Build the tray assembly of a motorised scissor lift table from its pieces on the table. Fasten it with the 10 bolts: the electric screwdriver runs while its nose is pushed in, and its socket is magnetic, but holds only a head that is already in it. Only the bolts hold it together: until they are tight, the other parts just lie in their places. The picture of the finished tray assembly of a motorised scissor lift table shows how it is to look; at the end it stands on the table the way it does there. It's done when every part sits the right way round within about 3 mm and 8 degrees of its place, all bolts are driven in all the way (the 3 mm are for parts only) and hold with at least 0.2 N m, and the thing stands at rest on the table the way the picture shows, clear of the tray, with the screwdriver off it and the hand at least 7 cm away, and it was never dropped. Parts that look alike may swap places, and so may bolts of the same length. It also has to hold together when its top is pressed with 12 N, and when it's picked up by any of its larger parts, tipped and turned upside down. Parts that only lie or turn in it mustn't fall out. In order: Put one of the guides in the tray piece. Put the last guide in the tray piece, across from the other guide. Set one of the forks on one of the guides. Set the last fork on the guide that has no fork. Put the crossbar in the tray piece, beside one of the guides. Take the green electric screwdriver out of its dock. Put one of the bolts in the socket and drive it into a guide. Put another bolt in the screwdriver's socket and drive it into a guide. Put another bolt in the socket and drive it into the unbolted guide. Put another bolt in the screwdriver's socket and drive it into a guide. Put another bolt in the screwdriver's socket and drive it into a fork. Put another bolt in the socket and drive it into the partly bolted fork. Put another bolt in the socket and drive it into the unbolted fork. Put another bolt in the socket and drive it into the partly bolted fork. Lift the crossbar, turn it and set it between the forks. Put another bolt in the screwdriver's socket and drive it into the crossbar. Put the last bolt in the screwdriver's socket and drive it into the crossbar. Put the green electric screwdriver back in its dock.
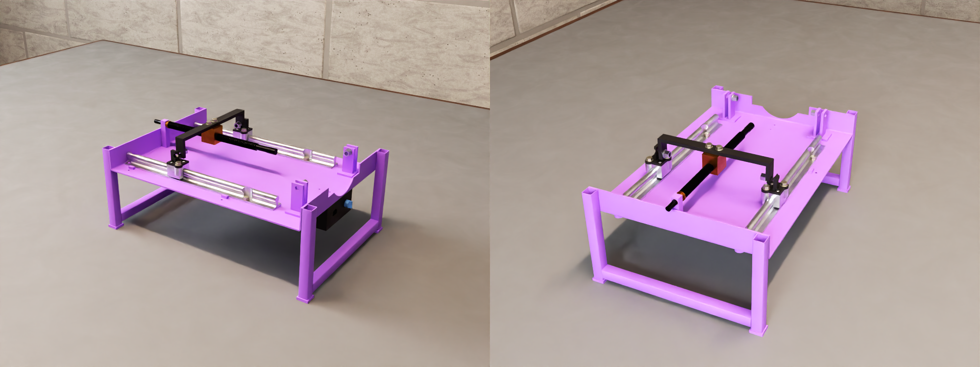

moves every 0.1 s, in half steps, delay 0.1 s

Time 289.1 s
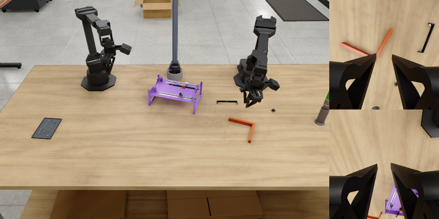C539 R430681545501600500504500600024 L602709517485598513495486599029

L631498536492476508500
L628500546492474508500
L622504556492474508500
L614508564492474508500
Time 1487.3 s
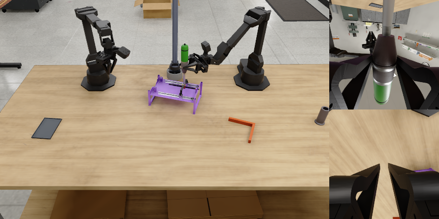C539 R431681545500600500541500591015 L522682556413494452549496413036

hold
hold
hold
L502510502
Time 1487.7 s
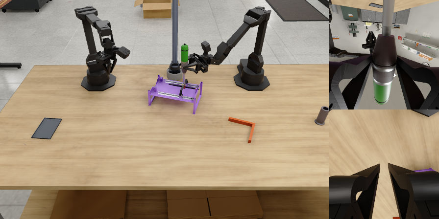C539 R431681545500600500541500591015 L522682556413494452549496413036

L508460504494500508500
L514406508489500520500
L516398509487500522500
hold
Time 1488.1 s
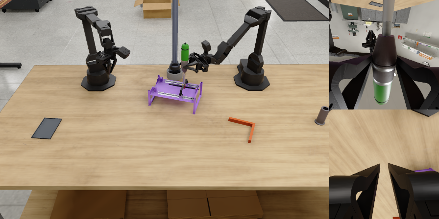C539 R431681545500600500541500591015 L522680556413492452549496413036

L508432504491500516500
L502458502494500510500
L500464502
hold
L500464500496500508500
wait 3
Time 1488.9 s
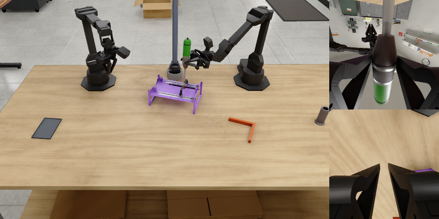C539 R431681545500600500541500591015 L523675557413488452549496413036

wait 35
L502456500
L506436496494498512500
L515422483494494512500
L533416457492488514500
L552430428492480512500
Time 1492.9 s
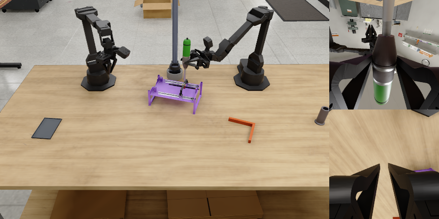C539 R431681545500600500541500591015 L524673556413489451549496413036

L569462402496472508500
L580480389498466504500
L590484387498466504500
L596484391496464504500
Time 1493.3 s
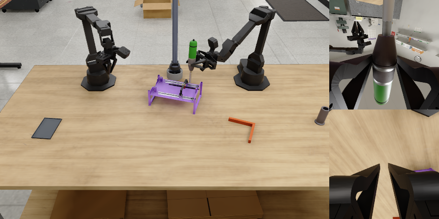C539 R431681545500600500541500591015 L533672541422489439562496421036

L602482394496464504500
L607480400496464504500
L611480406496466504500
L617480410496466504500
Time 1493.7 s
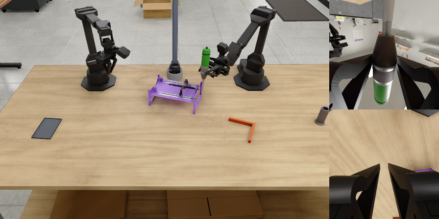C539 R431681545500600500541500591015 L549673524435490425576496435036

L621480416496466504500
L623478422494464504500
L626480430494464504500
L630480436494464502500
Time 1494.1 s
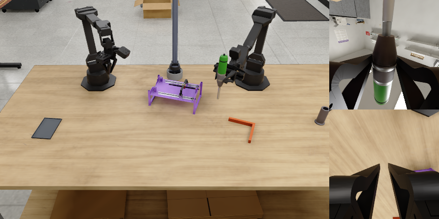C539 R431681545500600500541500591015 L568673510451490414587497451036

L636480441494466502500
L638480447494466502500
L641478455494466502500
L641478461494464502500
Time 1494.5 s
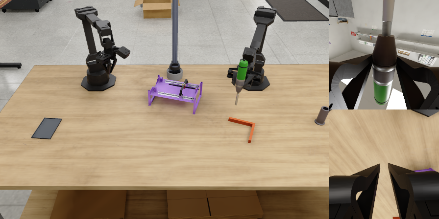C539 R431681545500600500541500591015 L587674501466491406594497466036

L641476469494464502500
L643476475494464502500
L646478483494464502500
L648478489494464500500
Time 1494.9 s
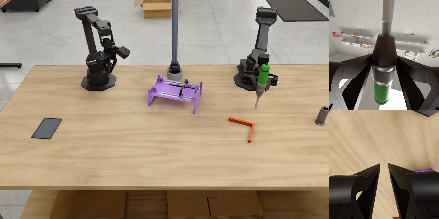C539 R431681545500600500541500591015 L612675495487491401599497487036

L648478497494466500500
L648476503494466500500
L646476509494466500500
L645476517492464500500
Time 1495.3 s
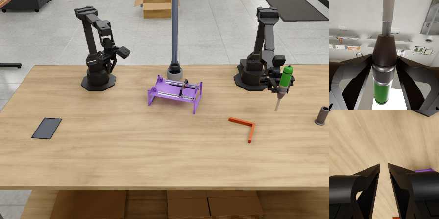C539 R431681545500600500541500591015 L632675494504492400600497504036

L643474523492466498500
L641474531492466498500
L643474537494464498500
L642476543494464498500
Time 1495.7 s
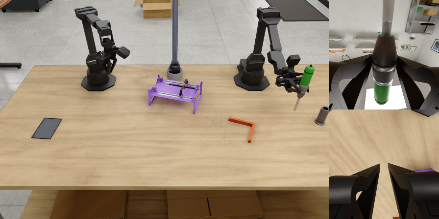C539 R431681545500600500541500591015 L658676497525492404597497526036

L638476549494464498500
L634476555494466498500
L630476564494466498500
L622478566494466498500
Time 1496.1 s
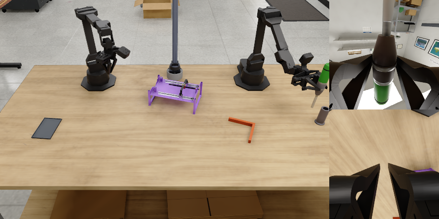C539 R431681545500600500541500591015 L680676504544493410590497544036

L610480566494470496500
L590486557494474496500
L566504544494482496500
L541522529494488496500
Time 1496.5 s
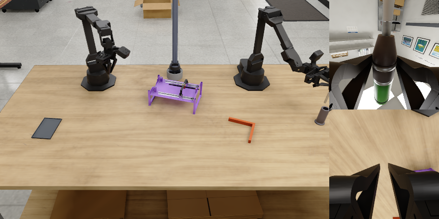C539 R431681545500600500541500591015 L697677514558493419581497558036

L521530515
L508524506
L502508502
L500490500
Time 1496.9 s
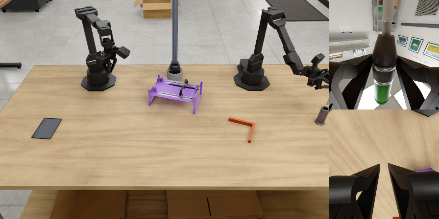C539 R431681545500600500541500591015 L701684517561493421579498561036

L500474500494500494500
L500468500492500494500
L500466500
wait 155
R500490498
hold
hold
hold
hold
hold
hold
hold
hold
hold
hold
hold
hold
hold
hold
hold
hold
hold
hold
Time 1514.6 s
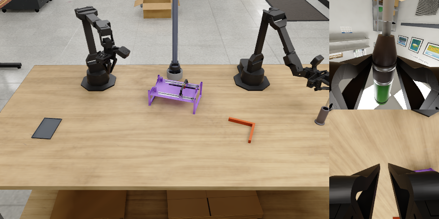C539 R431681545500600500541500591015 L701684517561492421579497561036

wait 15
L500472500
L500490498494500494500
L500510498496500496500
L500534498
L500544500
L500548500496498496500
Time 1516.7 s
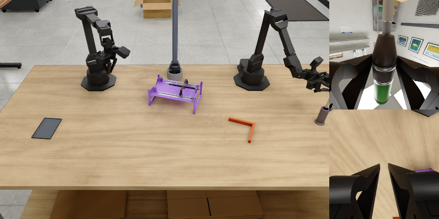C539 R431681545500600500541500591015 L701689517561492421579497561036

L502550500
L502552500
L500552498496500494500
L502540498494500494500
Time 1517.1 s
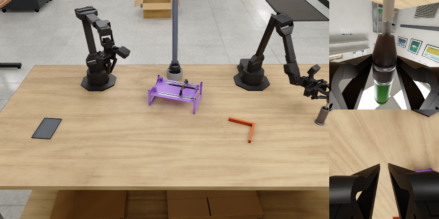C539 R431681545500600500541500591015 L701700517562492422578497562036

L502528496494500494500
L502516496494500494500
L502510496
hold
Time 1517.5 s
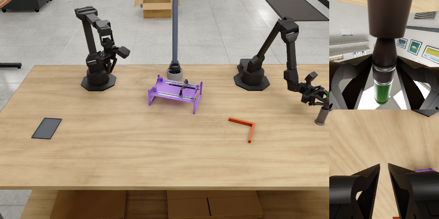C539 R431681545500600500541500591015 L701708517562492422578496562036

hold
L502482496
L502478498494500496500
L502476498
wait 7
L502476498494500496530
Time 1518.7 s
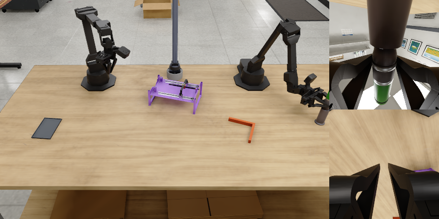C539 R431681545500600500541500591015 L701709517562491422578496562036

hold
hold
hold
hold
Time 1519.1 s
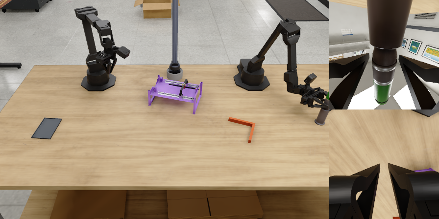C539 R431681545500600500541500591015 L701709517562491422578496562059

hold
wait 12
L494476506498500498500
L485476519502500502500
L473476535506500506500
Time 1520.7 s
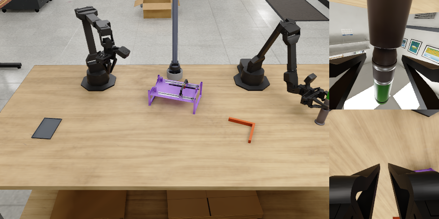C539 R431681545500600500541500591015 L701709518562492422578496562066

L464476545508500508500
L458474553508500508500
L454470558506502506500
L454464562
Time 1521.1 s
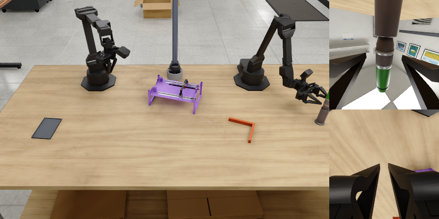C539 R431681545500600500541500591015 L695707526562501422578496562066

L456462562500500500500
L464464553
L471470543
L481478527498500498500
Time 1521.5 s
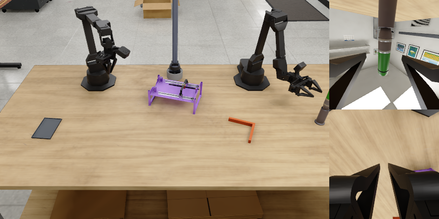C539 R431681545500600500541500591015 L689704534562502422578496562066

L488482514
L496486506
L500488502
hold
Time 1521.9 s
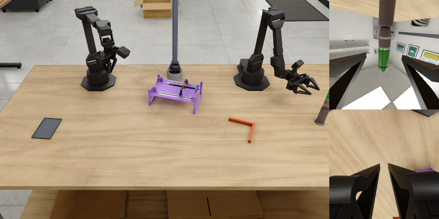C539 R431681545500600500541500591015 L687703537562503421579496562066

L502488500
hold
hold
hold
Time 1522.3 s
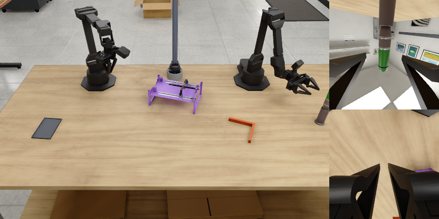C539 R431681545500600500541500591015 L687703537562503421579496562066

hold
hold
hold
hold
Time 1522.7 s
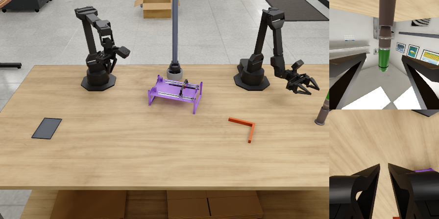C539 R431681545500600500541500591015 L687703537562503421579496562066

done
